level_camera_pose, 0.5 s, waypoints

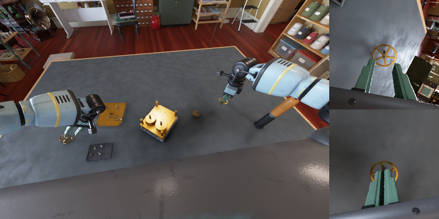R 339 513 432, 0 100 -1, 54 0 84, 4. L -451 534 238, -71 62 -35, -54 -79 -29, 31. Camera 593, 0 82 57, 100 0 0
R585628358500600499554500584004 L387634310429562465446421471031

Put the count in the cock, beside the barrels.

R540611349501600500582500558000
